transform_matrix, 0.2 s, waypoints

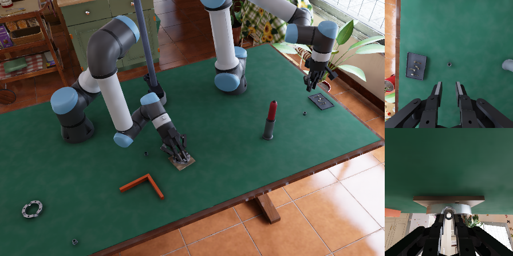R 426 -27 792, 77 19 -61, -24 97 0, 16. L 406 631 938, 0 1 -100, 22 -98 -1, 26. Camera 1264 -281 1825, -66 25 -71, 38 92 -4
right matrix: -0.596 -0.243 0.765 0.426 -0.147 0.970 0.193 -0.027 -0.789 0.002 -0.614 0.792; gripper: 0.016
left matrix: 0.975 0.222 0.000 0.406 0.222 -0.975 0.007 0.631 0.002 -0.007 -1.000 0.938; gripper: 0.026

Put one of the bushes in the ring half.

right matrix: -0.597 -0.244 0.765 0.422 -0.147 0.970 0.194 -0.028 -0.789 0.003 -0.615 0.799; gripper: 0.027
